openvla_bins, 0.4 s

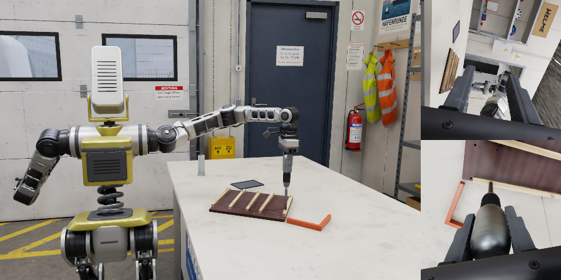R 305 110 1335, 0 99 17, -7 -17 98, 35. L -539 34 1691, 98 -3 19, 0 -98 -17, 40. Base. Camera 1301, 0 -98 -17

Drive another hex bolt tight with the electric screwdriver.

128 129 128 128 128 128 58 128 128 128 128 128 128 93 128 128 128
